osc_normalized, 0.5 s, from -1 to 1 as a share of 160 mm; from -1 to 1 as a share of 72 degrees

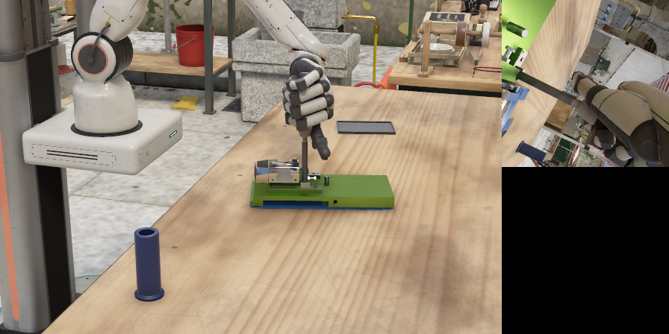R 546 -241 937, -46 -86 -24, 88 -47 1, 0, tips 94 135 113, 31 52 94, 8 51 80, -17 50 77, -40 58 88. Base. Camera 963 -1733 1415, -28 90 -34, 95 30 0

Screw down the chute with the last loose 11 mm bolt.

[0.000, 0.000, 0.000, 0.000, 0.000, 0.000, 1.00, 0.000, 0.000, 0.000, 0.000, 0.000, 0.000, 0.000, 0.000, 0.000, 0.000, 0.000, 0.000, 0.000, 0.000, 0.000, 0.000, 0.000, 0.000]
